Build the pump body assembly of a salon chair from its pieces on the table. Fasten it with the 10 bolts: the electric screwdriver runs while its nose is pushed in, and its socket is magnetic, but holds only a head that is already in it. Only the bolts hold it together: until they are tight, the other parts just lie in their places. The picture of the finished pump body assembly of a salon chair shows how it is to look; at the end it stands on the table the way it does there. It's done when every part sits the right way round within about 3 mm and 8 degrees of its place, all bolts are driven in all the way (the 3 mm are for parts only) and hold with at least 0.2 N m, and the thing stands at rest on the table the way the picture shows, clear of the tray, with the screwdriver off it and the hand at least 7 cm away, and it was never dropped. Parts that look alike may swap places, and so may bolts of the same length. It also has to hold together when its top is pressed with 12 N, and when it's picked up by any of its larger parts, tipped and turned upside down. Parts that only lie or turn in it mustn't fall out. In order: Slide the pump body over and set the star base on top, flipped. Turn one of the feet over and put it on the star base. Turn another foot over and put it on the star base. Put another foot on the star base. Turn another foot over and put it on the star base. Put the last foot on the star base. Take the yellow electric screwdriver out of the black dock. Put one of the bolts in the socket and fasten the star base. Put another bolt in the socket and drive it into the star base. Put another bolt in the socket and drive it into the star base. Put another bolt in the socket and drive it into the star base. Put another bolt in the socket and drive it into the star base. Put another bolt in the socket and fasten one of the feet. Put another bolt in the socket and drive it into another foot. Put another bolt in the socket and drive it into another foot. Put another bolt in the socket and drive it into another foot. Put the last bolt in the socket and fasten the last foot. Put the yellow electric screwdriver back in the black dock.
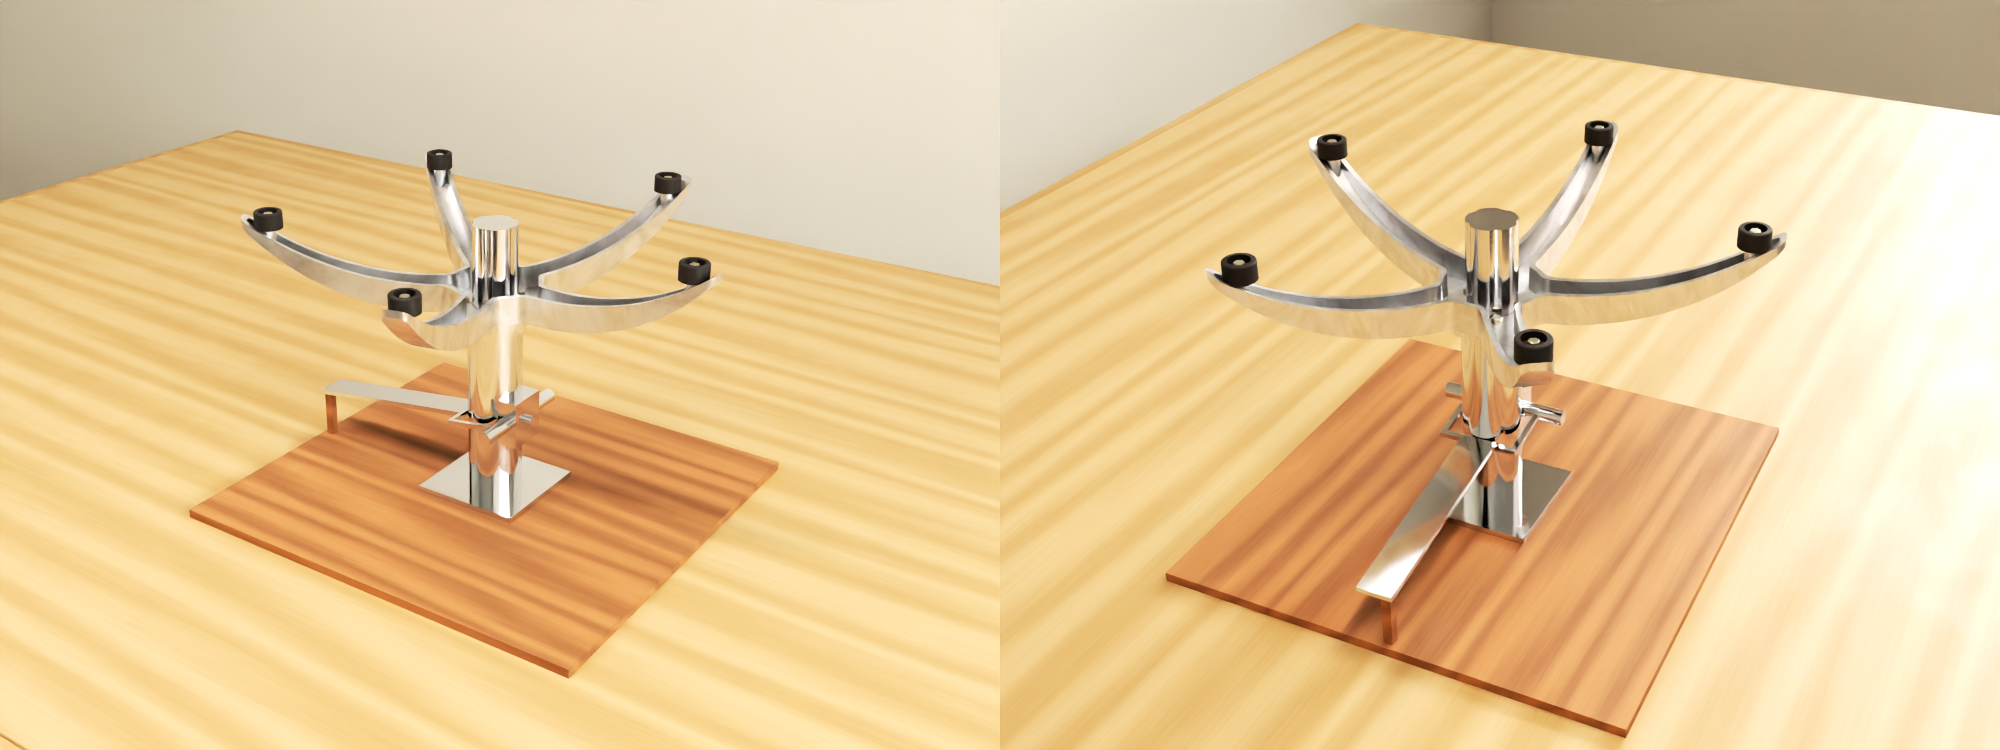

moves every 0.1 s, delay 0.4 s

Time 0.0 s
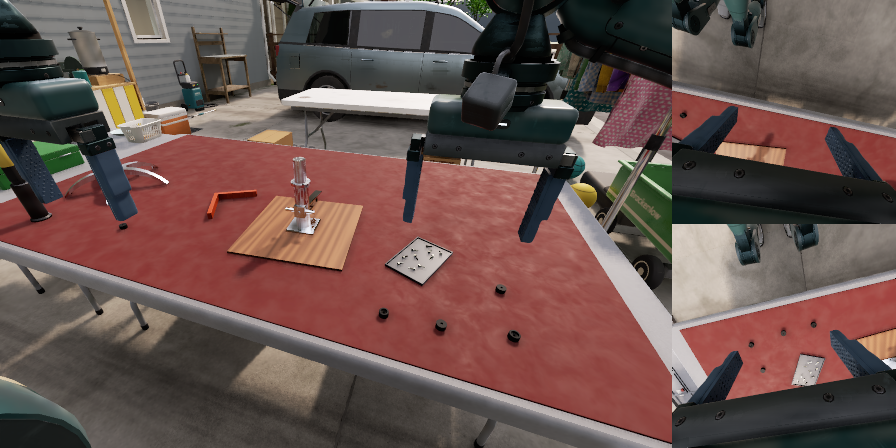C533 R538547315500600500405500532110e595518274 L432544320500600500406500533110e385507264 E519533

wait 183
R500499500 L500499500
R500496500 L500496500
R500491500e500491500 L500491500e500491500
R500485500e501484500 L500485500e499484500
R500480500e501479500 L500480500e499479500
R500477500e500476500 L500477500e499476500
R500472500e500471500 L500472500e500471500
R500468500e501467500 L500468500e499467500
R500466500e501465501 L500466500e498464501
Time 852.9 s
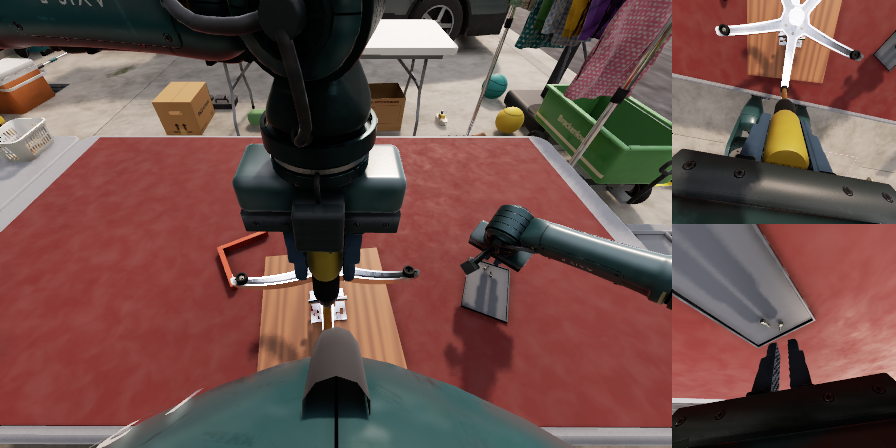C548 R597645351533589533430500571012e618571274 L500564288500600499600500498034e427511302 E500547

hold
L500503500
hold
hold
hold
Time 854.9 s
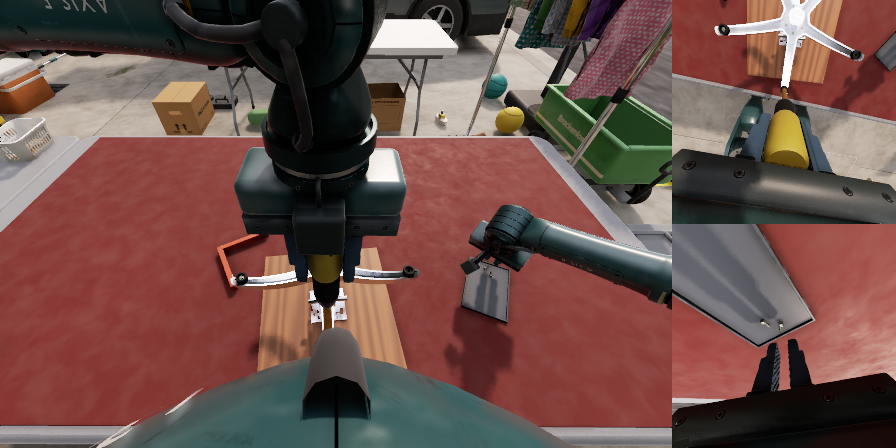C548 R597645351533589533430500571012e618571274 L500564288500600499600500498034e427511302 E500547

hold
L500503500
hold
hold
L499503500
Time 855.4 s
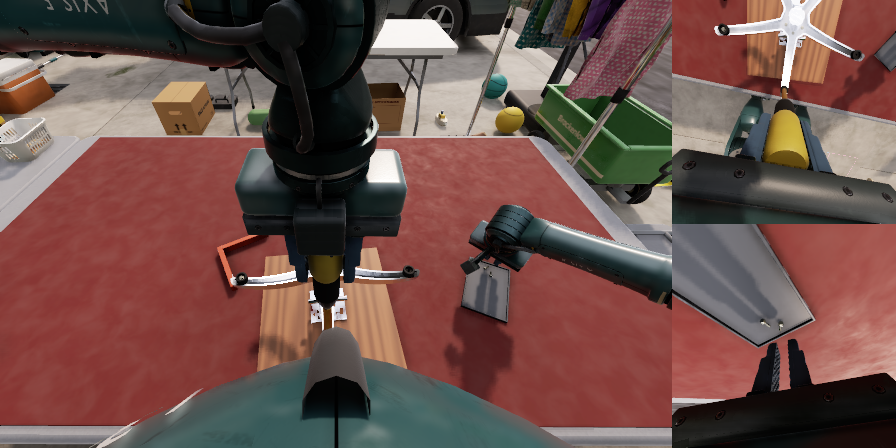C548 R597645351533589533430500571012e618571274 L500564288500600499600500498034e427511302 E500547

hold
hold
L500503500
hold
hold
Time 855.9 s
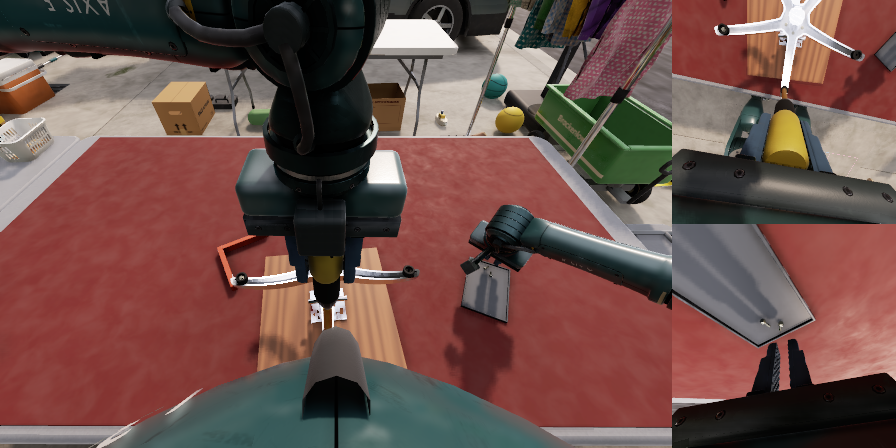C548 R597645351533589533430500571012e618571274 L500565288500600499600500498034e427511302 E500547

hold
hold
L500503500
hold
hold
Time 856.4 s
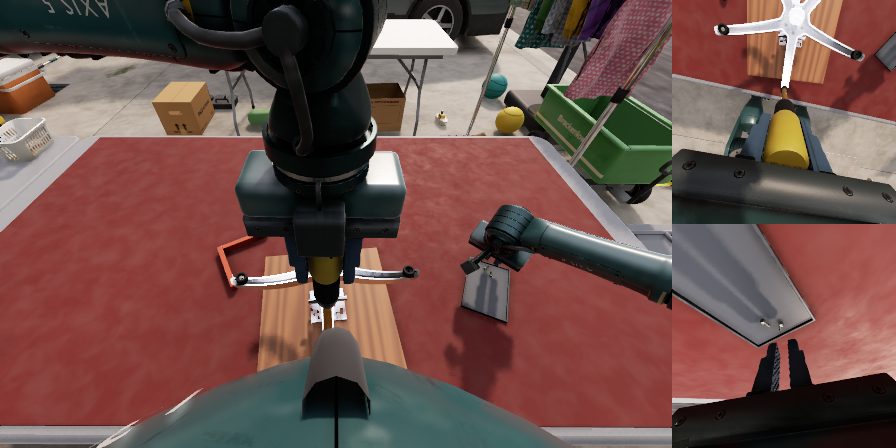C548 R597645351533589533430500571012e618571274 L500565288500600499600500498034e427511302 E500547

hold
hold
Le502522509
hold
hold
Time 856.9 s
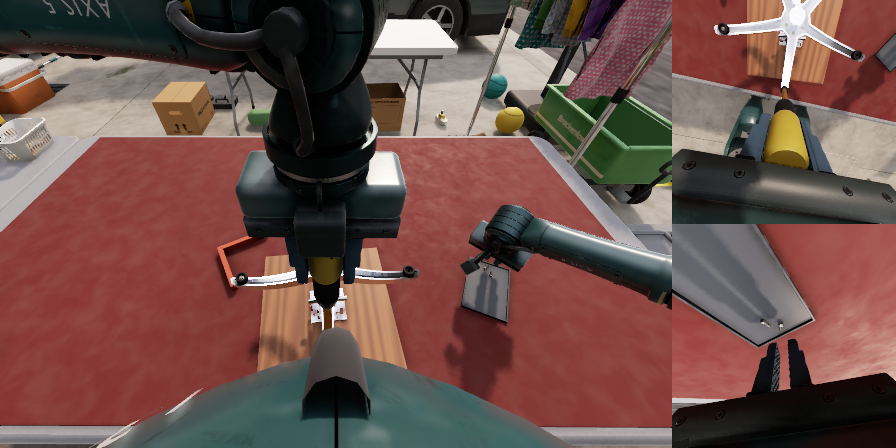C548 R597645351533589533430500571012e618571274 L500565288500600499600500498034e427511302 E500547

hold
hold
hold
hold
hold
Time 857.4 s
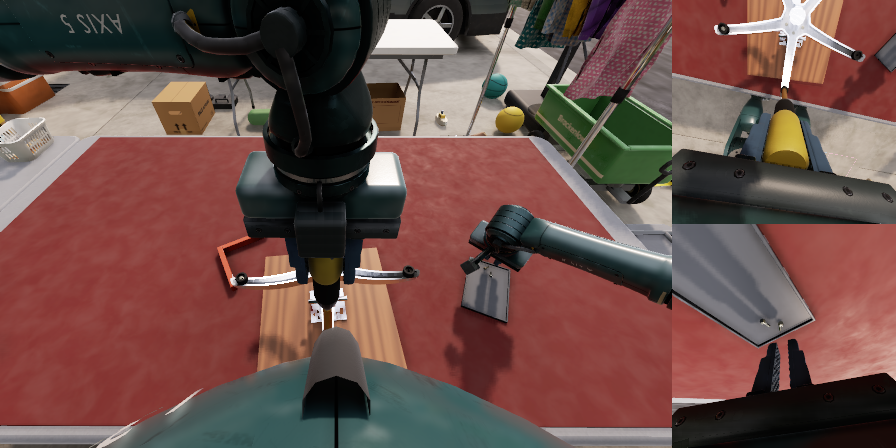C548 R597645351533589533430500571012e618571274 L500565288500600499600500499034e428516304 E500547

hold
hold
hold
hold
hold
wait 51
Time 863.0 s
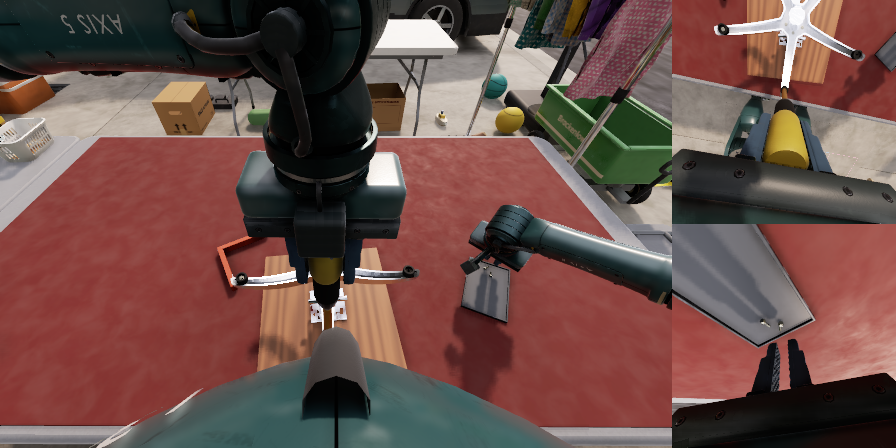C548 R597645351533589533430500571012e618571274 L500565288500600499600500498034e428516305 E500547

hold
hold
hold
hold
hold
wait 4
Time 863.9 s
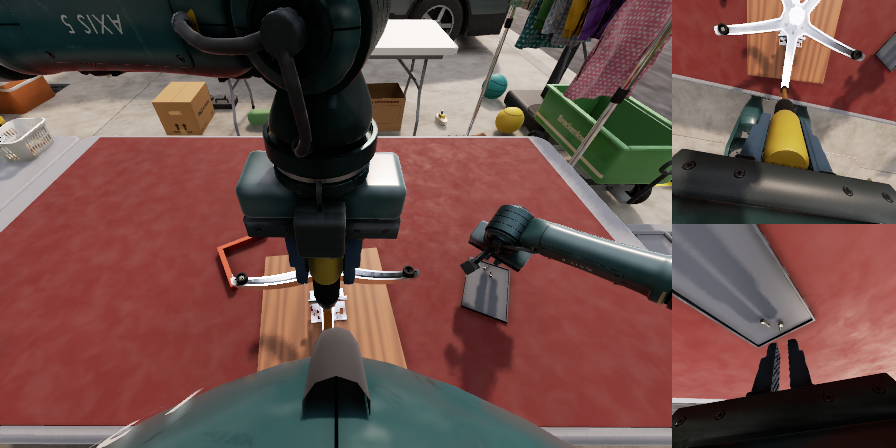C548 R597645351533589533430500571012e618571274 L500565288500600499600500498034e428516305 E500547

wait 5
R500501500
R500503500500499500500 L499501501
R500506500500498500500 L499499501
R499509499500497500500 L499497501
R499511499500496500500 L499496500
R500510500500496500500 L499494500
R500507501 L499493500
R500505501
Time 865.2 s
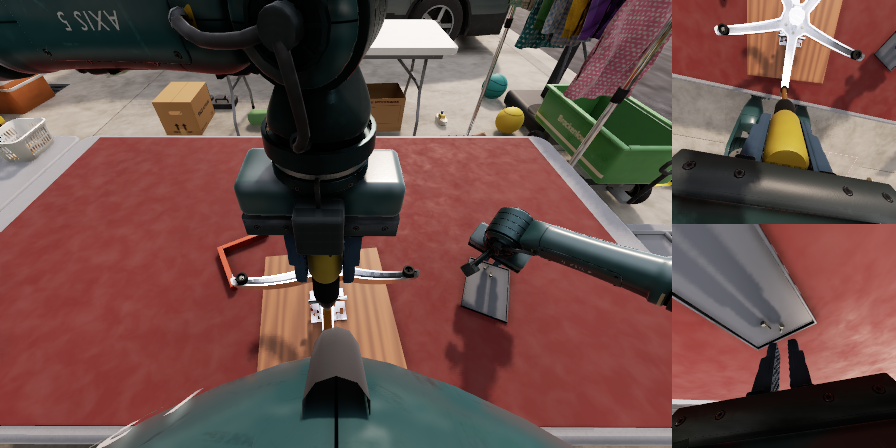C548 R598646351533589533428500570012e618571274 L500564288500600499600500498034e427516304 E500547

R500504501
R500503500
hold
hold
R500500500500500500488
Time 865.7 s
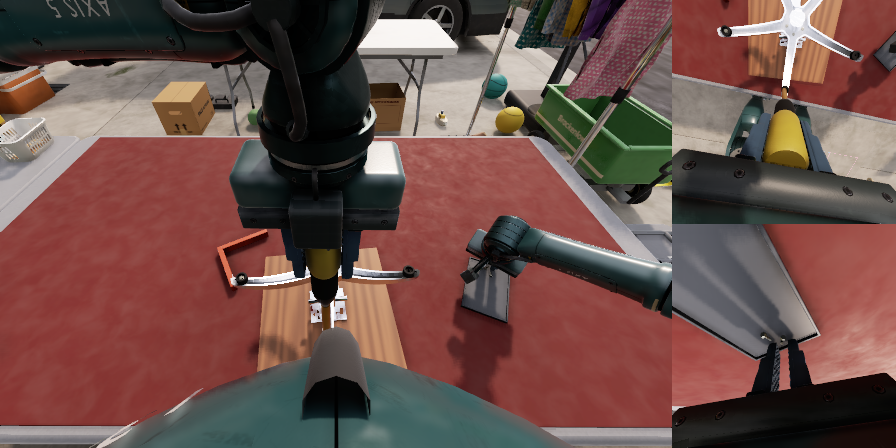C548 R597651351531589534426500567012e617572273 L500563288500600499600500498034e427515304 E500547

hold
hold
hold
hold
hold
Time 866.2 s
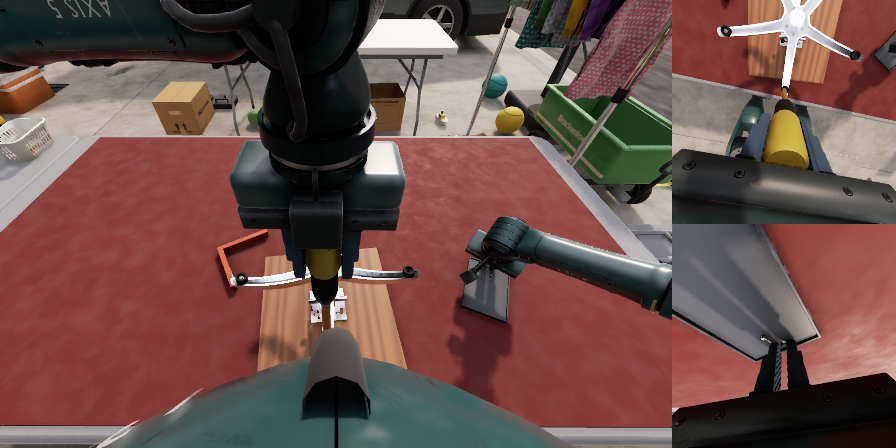C548 R597651351531588535426500567004e617573273 L500563288500600499600500498034e427515304 E500547

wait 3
R500498500
R500496500
R501492500
R501490499
R501492500
R500497500
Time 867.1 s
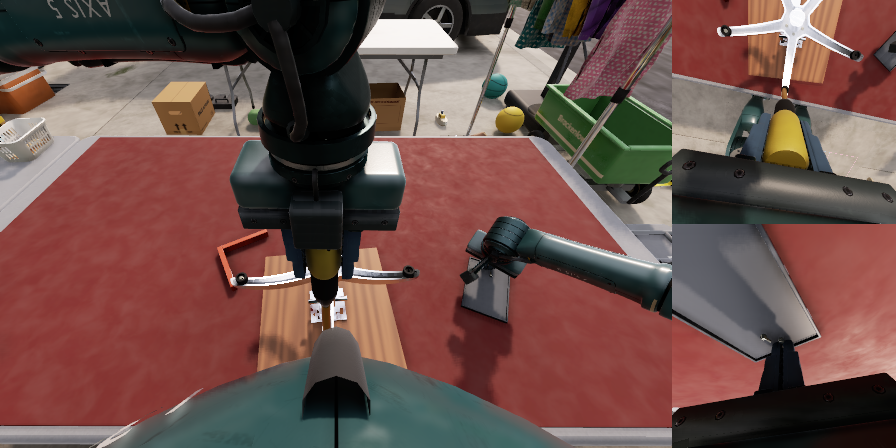C548 R597651351531589534426500567002e617573273 L500563288500600499600500498034e427515304 E500547

hold
R499500500
hold
hold
hold
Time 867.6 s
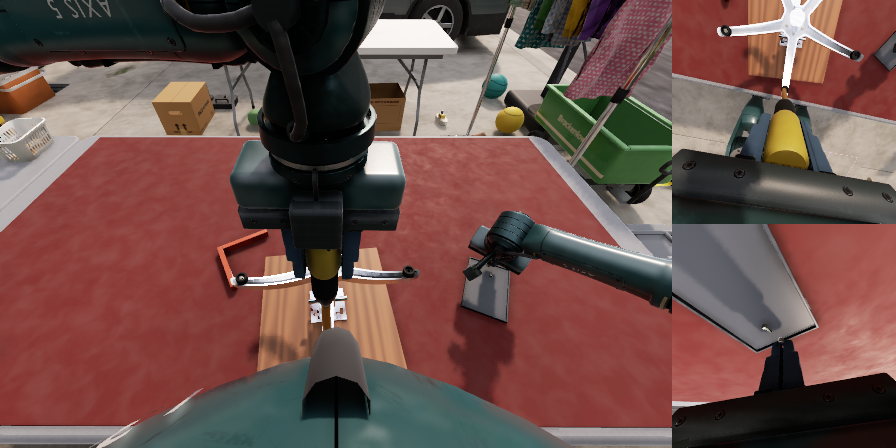C548 R598648351531589534426500567002e618571273 L500563288500600499600500498034e427515304 E500547

hold
R498496500500501502500 L501496499
R496491499499502505500 L501492500
R492484498498504509500 L503486503
R488478496498506514500 L505483507
R483469495497509520500 L509483516
R480462495495511525500 L514486525
R477459495493513529500 L519491535
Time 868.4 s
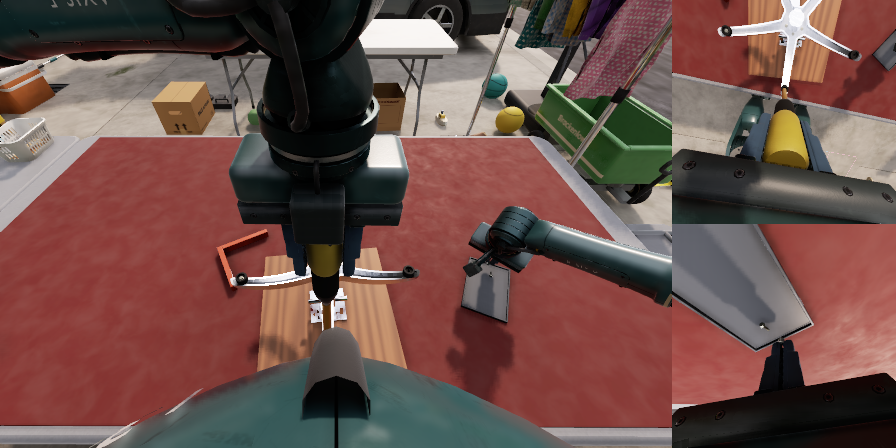C548 R596645350528590533427497568002e618570273 L500561288500600499600500498034e427515304 E500547

R474459495491514531500 L523495541
R470461495490514531500 L524497544
R467463494489513529500 L523498544
R462468493488512527500 L523499544
R458473492488510525500 L523499544
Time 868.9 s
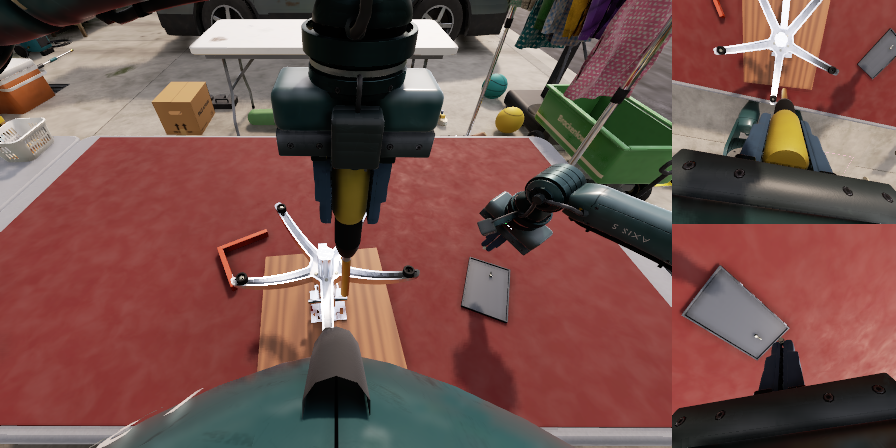C548 R586627348493597523447476582002e624564269 L507554300499600499600501498034e433512304 E500547

R454481491488509523500 L522500540
R452486491488509521500 L519500535
R450488491487508520500 L514500526
R450489491487507518500 L510500517
R453490490489506516500 L505500509
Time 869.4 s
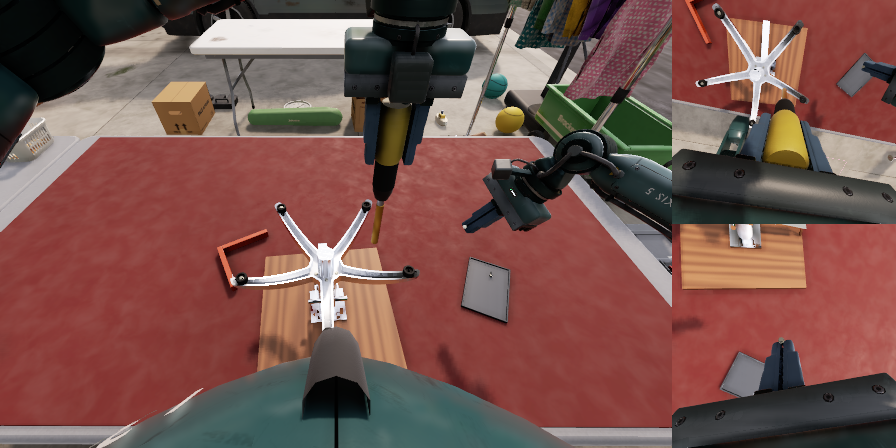C548 R566610344451586511480476595002e624563269 L520553323499600498600501498034e447514306 E500547

R456490490491505514500
R462490490493503510500
R468492490495502507500
R476494492
R482495494
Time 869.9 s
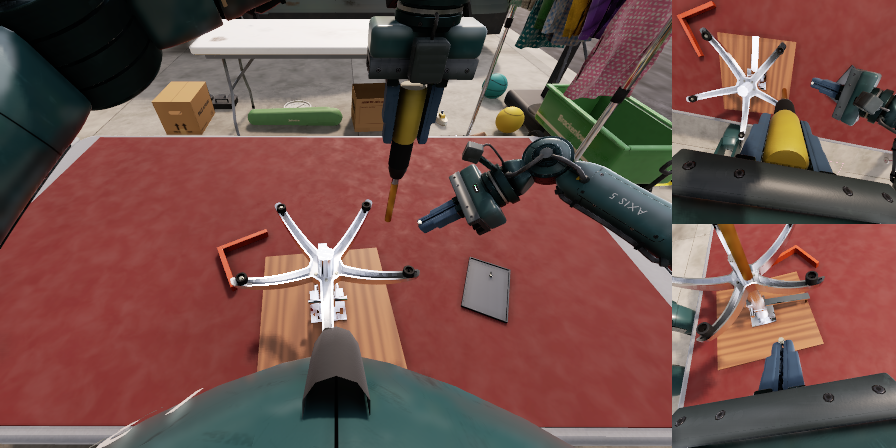C548 R541604340426567502498494600002e619569273 L525554333500600499600500498034e458515305 E500547

R489496496
R493498497
R496499498500500501500
hold
hold
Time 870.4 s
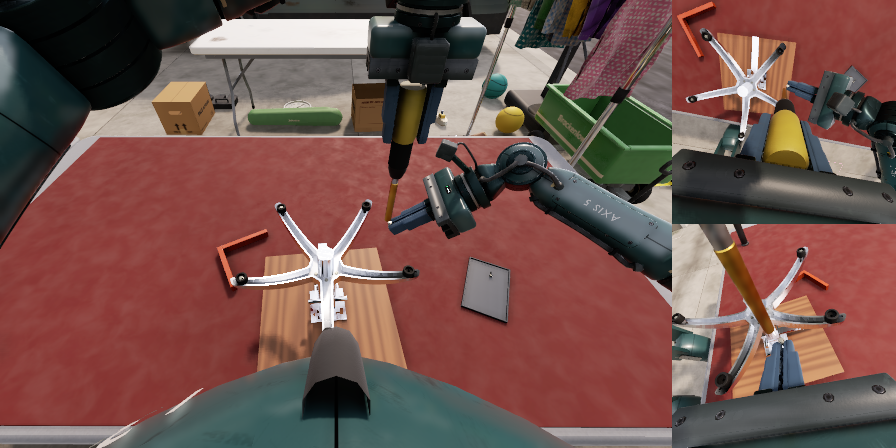C548 R527600336421561500501500600002e616572275 L525554333500600499600500498034e458515305 E500547

hold
hold
hold
hold
hold
hold
hold
hold
hold
hold
hold
hold
R500500500
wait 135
R500499499498500500500
R501497498493500500500
R501495497488500500500
R500493496485500500500
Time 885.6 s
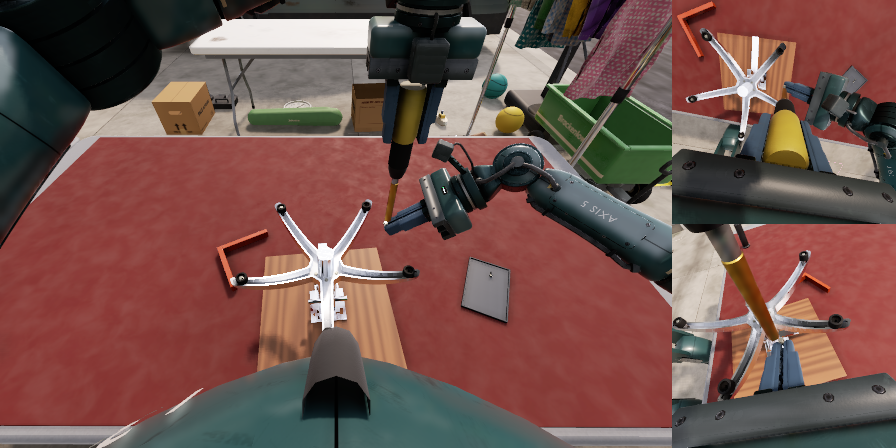C548 R526600335420560501501500600002e615573275 L525554333500600499600500498034e458515305 E500547

R500493496488500499500
R499495497493500499500
R500497499498500500500e500496502
R500498500
hold
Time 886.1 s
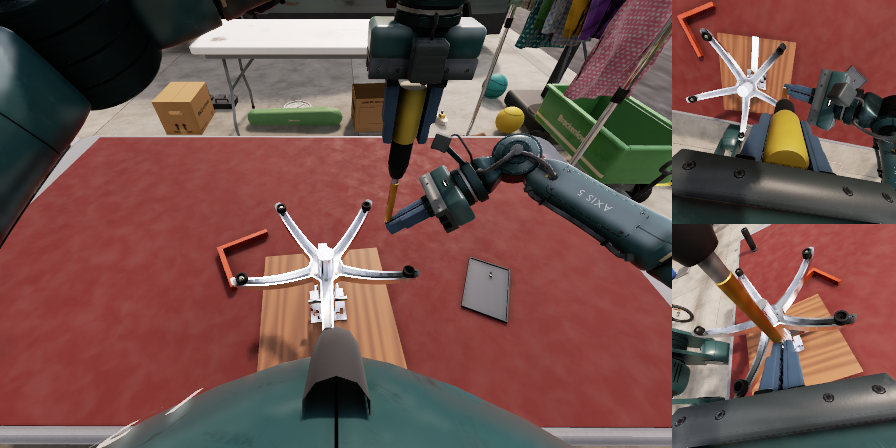C548 R526597334420559490501518598002e614572278 L525554333500600499600500498034e458515305 E500547

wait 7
R500499499
R500499498
R500500498502500501500
R500500499506500501500
R500500501511500500500 L501500500501501500500
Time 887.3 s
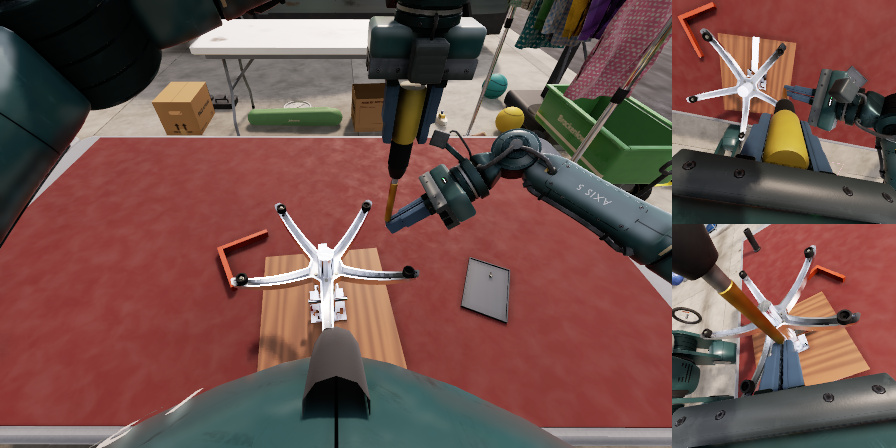C548 R526597333420559488501521598002e613571279 L525554333500600499600500498034e458515305 E500547

R500500502513500500500 L500499500501504500500
R499499502512500500500 L500499500501509499500
R499499502507500500500 L499500500500516499500
R500499502503500500500 L499500501500523499500
L499500500500527499500
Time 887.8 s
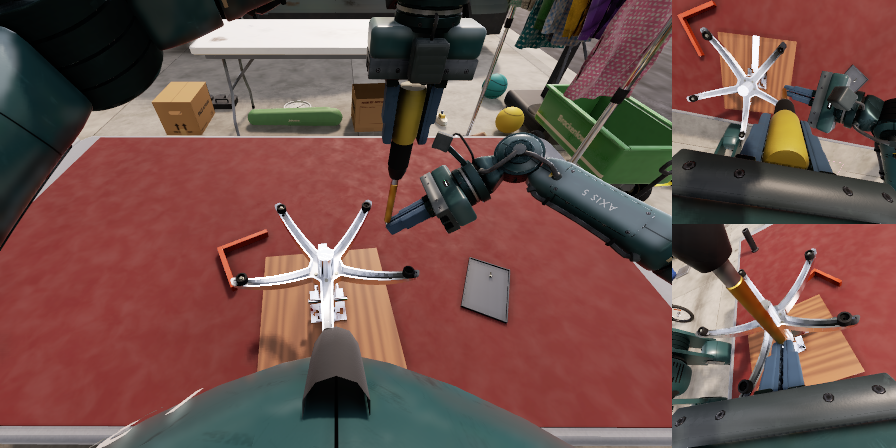C548 R526597333420560493501513599002e615571277 L525554333499600499600501497034e459515305 E500547

L499499499500528500500
L499499499500528500500
L500499500500528500500
L500499500500528500500
L500499500500529500500
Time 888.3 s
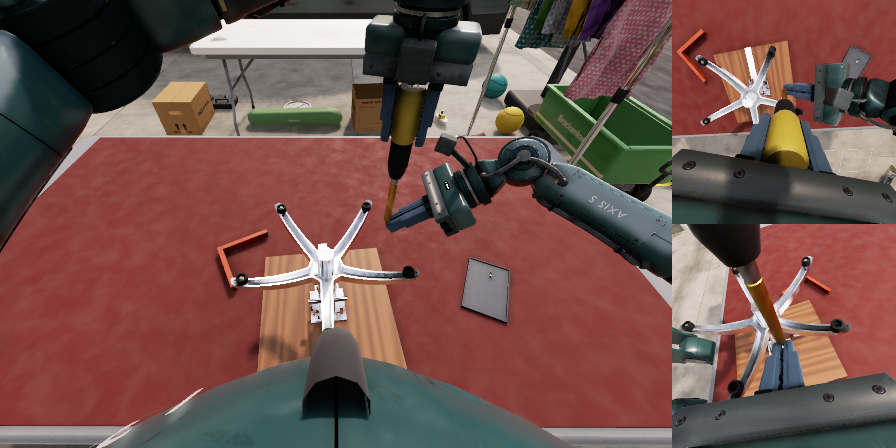C548 R526597334420560500501501600002e616571275 L525554334500600499594500466034e458516305 E500547

L500499500499529500500
L500499500500528500500
L500499500500526500500e499497499
L499499500499517499500e498493498
L499499500499503499500
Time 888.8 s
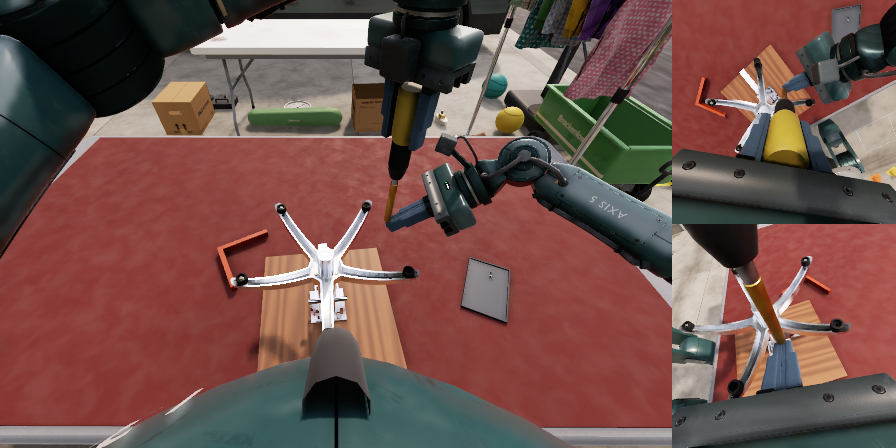C548 R526597334420560500501501600000e616571275 L524554334499600500565500424034e458517306 E500547

R500500500501500500500 L500499499500494500500
R500500500 L500499499500492500500
R500501500 L500499499499495500500
hold
hold
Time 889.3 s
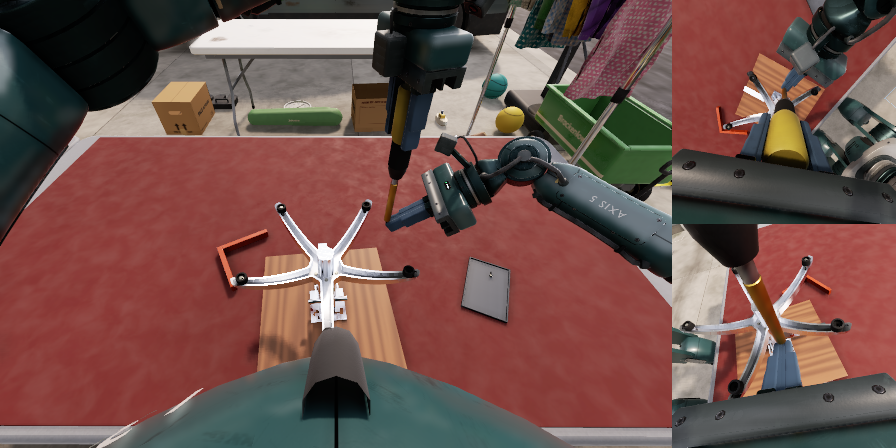C548 R526596334420560500501501600000e616571275 L524554334499600500535500406034e457515305 E500547

hold
R500500500
hold
hold
R499501500
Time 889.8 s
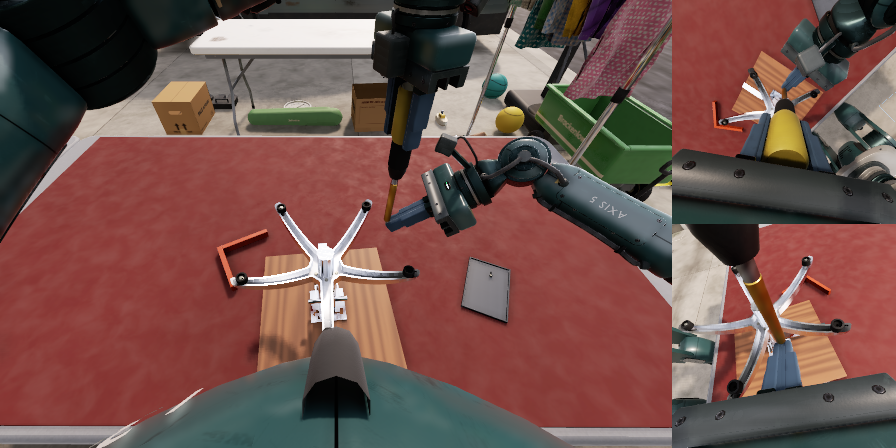C548 R526597334420560501501500600000e616571275 L524554334499600500542500409034e457515305 E500547

hold
hold
hold
hold
hold
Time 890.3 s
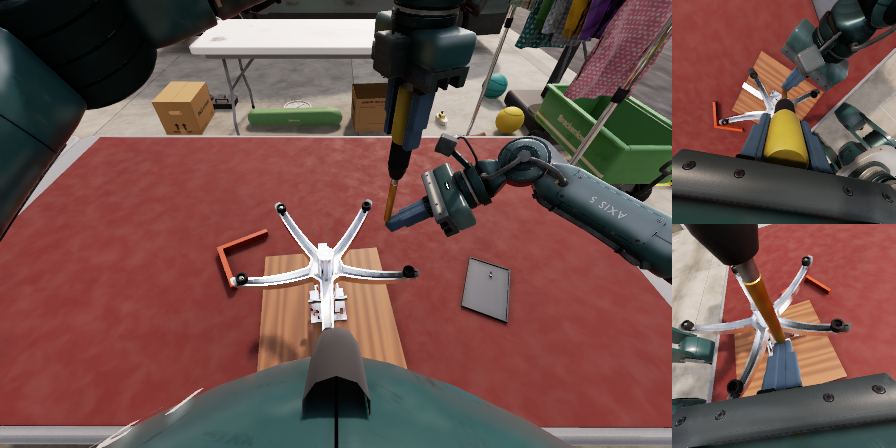C548 R526597334420560501501500600000e616571275 L524554334499600500542500409034e457515305 E500547

R500500500
hold
hold
hold
R500501500
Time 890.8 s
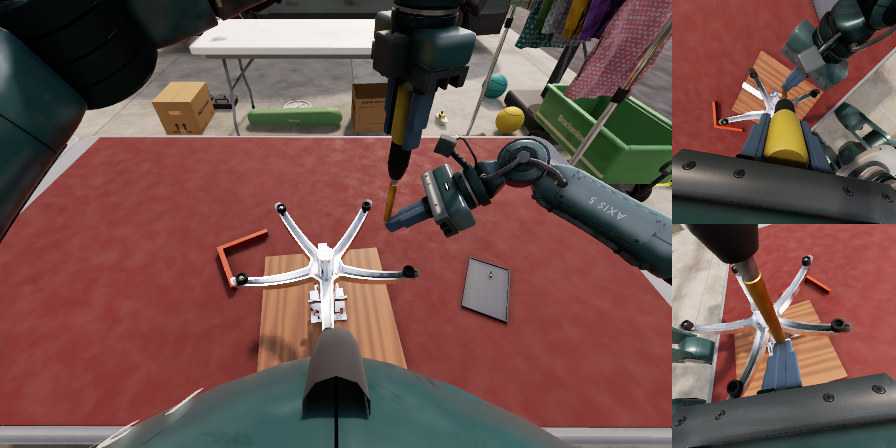C548 R525597334420560501501500600000e616571275 L524554334499600500542500409034e457515305 E500547

R500502500
R500503500
hold
R500501500
hold
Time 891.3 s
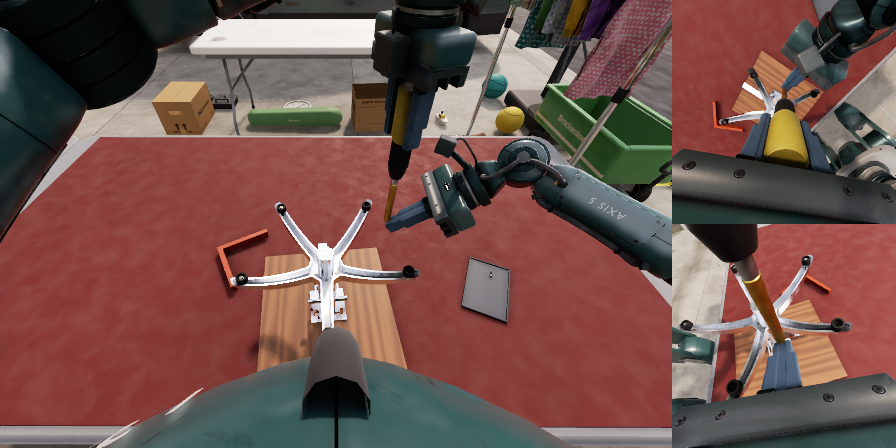C548 R526597334420560501501500600000e616571275 L524554334499600500542500409033e457515305 E500547

hold
hold
hold
hold
hold
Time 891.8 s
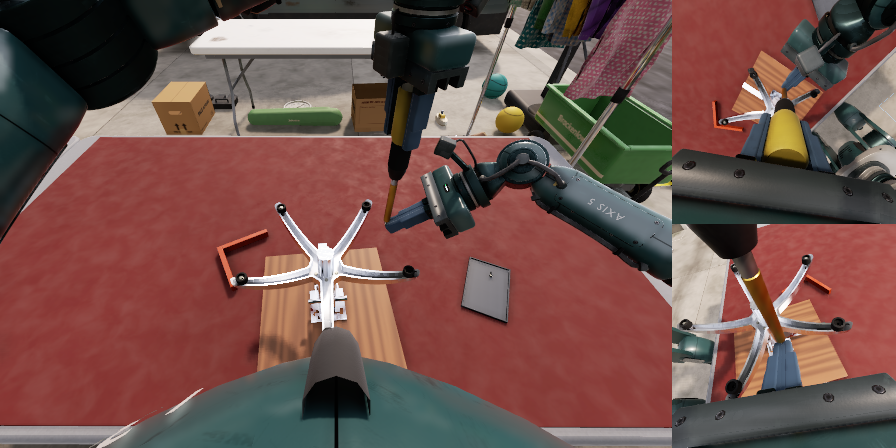C548 R526598334420560501501500600000e616571275 L524554334499600500542500409034e457515305 E500547

hold
hold
hold
hold
R500501500500500500514
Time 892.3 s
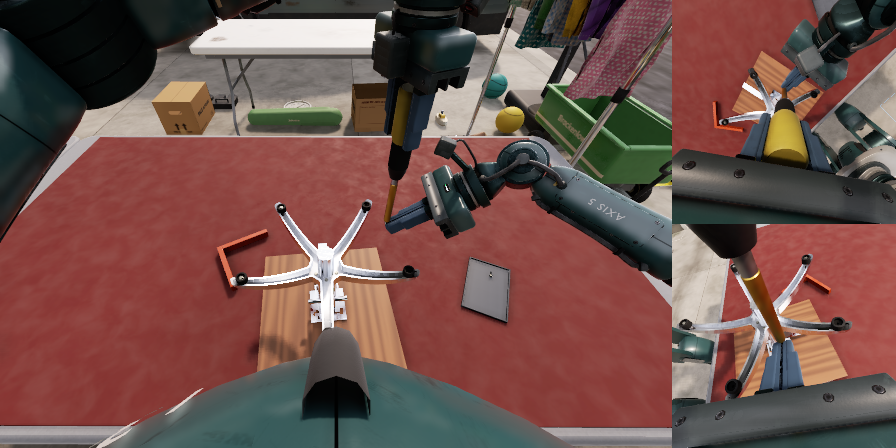C548 R526598334420560501501500600001e616571275 L524554334499600500542500409034e457515305 E500547

R499501500500500500509
hold
hold
hold
R501501500
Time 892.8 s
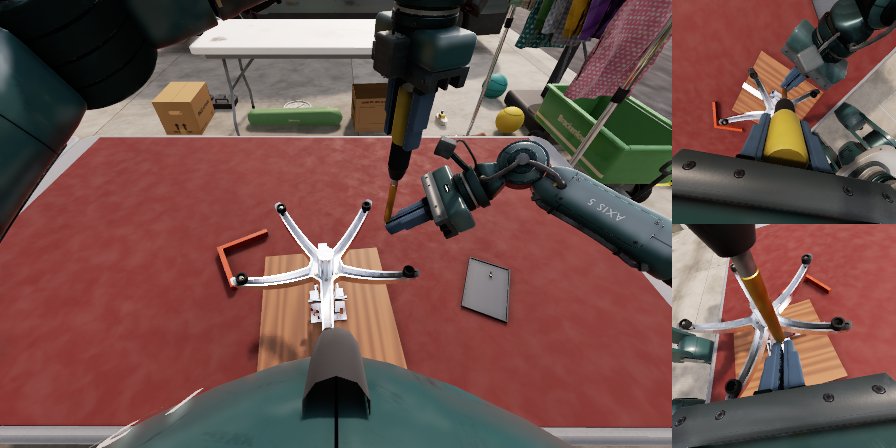C548 R526598334420560501501500600007e616571275 L524554334499600500542500409034e457515305 E500547

R500502500
R500503500
R502503500500500500503
R507502500
R515502501500499499500
R524503502502498497496
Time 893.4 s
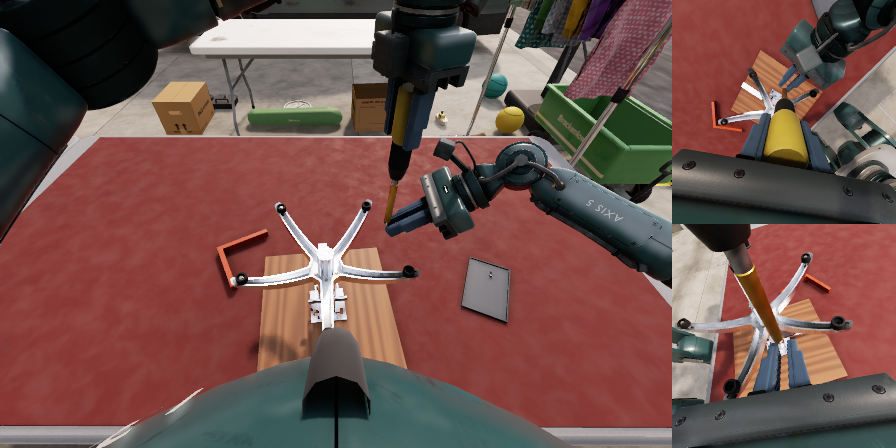C548 R525598334420560501501500600010e616572275 L524554334499600499542500409034e457515305 E500547

R533505504504496495500 L500499499501498500500
R542507505507494493500 L501499497501495500500
R548509507509491490500 L502499495500491500500
R551509508511489488500 L503500493500487500500
R551509510512487486500 L504500492500481500500
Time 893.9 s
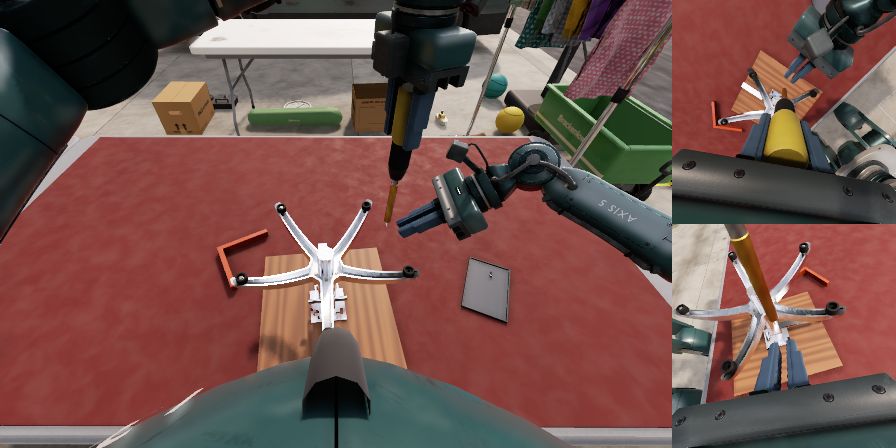C548 R533600335422563500499498600008e618571273 L524554334499600499542500409034e457515305 E500547

R550510511512485485500 L505499490500476500500
R547513511511484484500 L506499487500473500500
R546518509511483483500 L506499485500471500500
R543525508511482483500 L506499485500470500500
R539531508510481483500 L506498484500470500500
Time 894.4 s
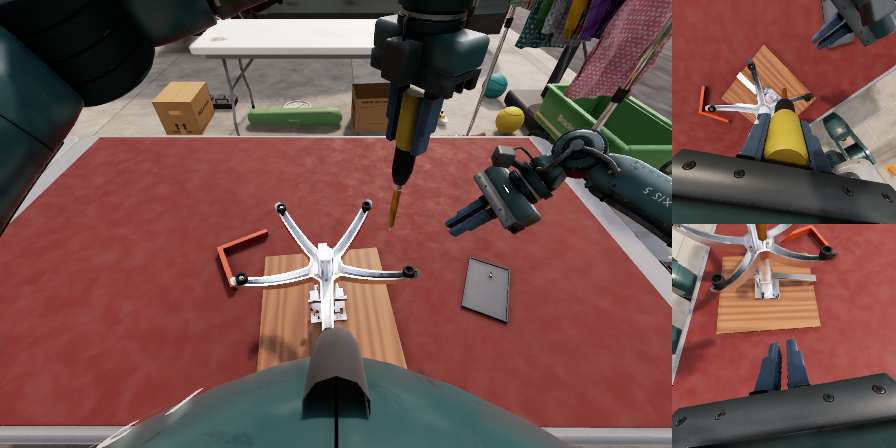C548 R559605339436577500478482596008e623566270 L526554330499600500563500422034e457515305 E500547

R535537508508479482500 L506498484500471500500
R532540506507478482500 L505500484500473500500
R528543505506478482500 L506502484500478500500
R524544505505479483500 L506503485500483500500
R520541505504481484500 L506503486500488500500
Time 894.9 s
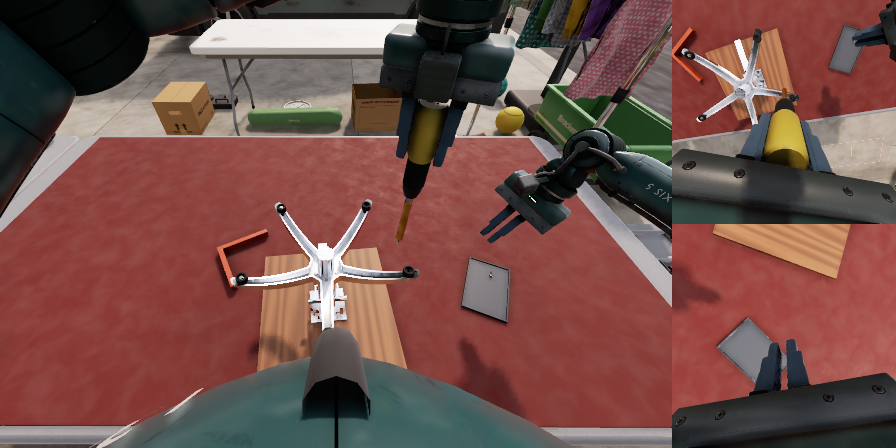C548 R582617343462592499442477579008e622564271 L529554322499600500594500465034e458512304 E500547

R515534504503485487500 L505504487499494500500
R510525503502489491500 L504503489499498500500
R506518501501493494500 L502502493500499500500
R503511500501496496500 L501501497
hold
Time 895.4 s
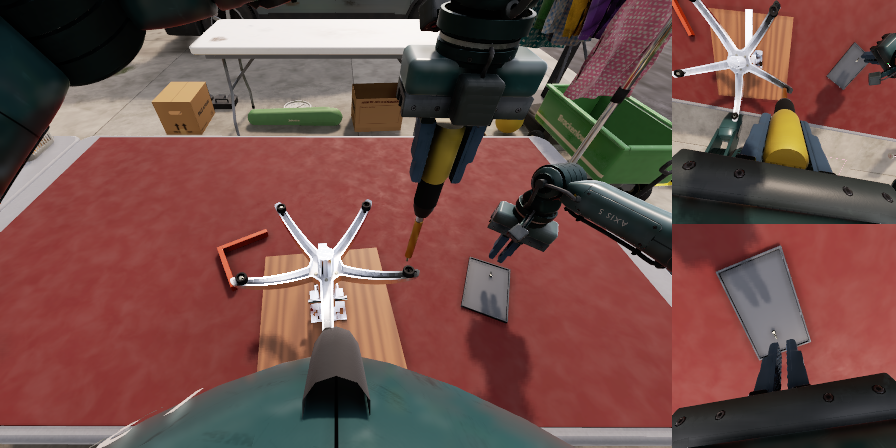C548 R595639346492600498413494550008e618568275 L532556315499600500600501497034e459510303 E500547

hold
hold
hold
hold
hold
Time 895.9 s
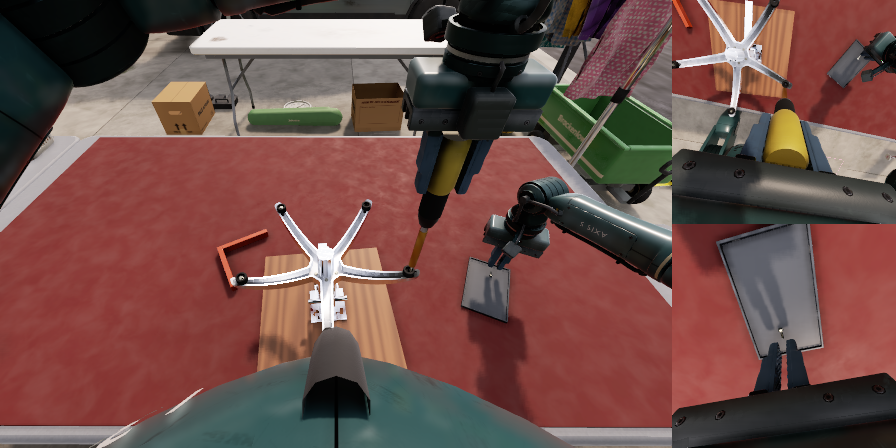C548 R597646347500600500409500541008e615570277 L533557312499600499600501498034e459510303 E500547

hold
hold
hold
hold
hold
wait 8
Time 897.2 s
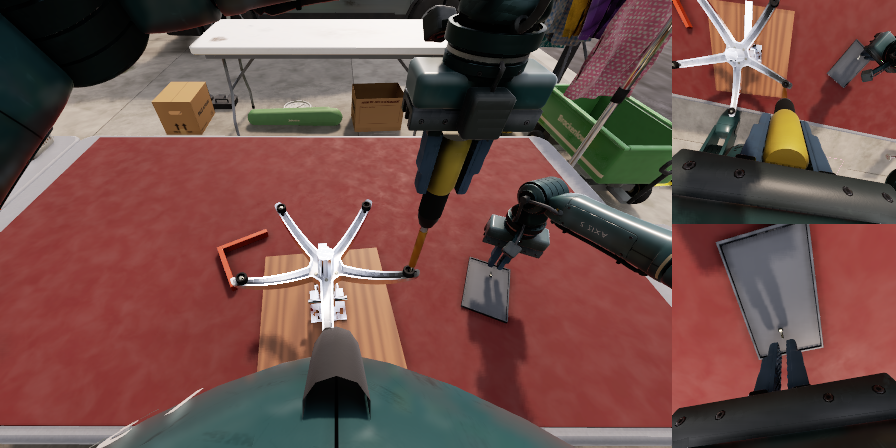C548 R597646347500600500409500541008e615570277 L533557312499600499600501498034e459510303 E500547

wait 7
L501501502
L501502504
L500504504
L499505504
L500505503
L500503501
L501501500
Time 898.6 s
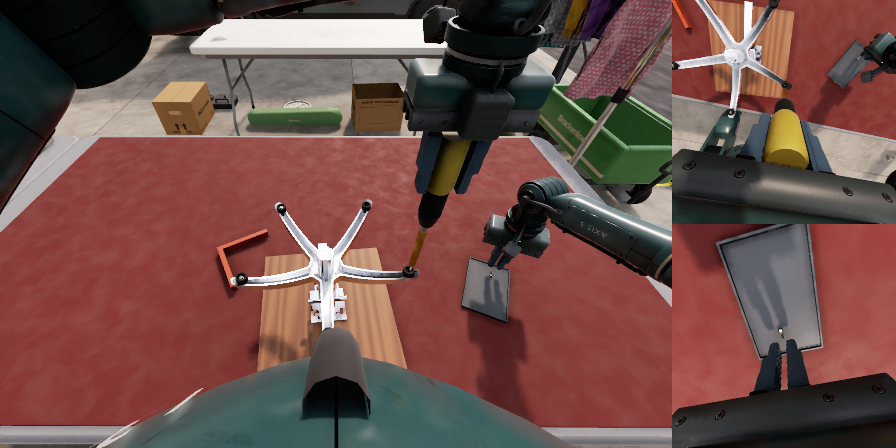C548 R597646347500600500409500541008e615570277 L533558313499600499600501498034e460511303 E500547

L500500500
hold
hold
hold
hold
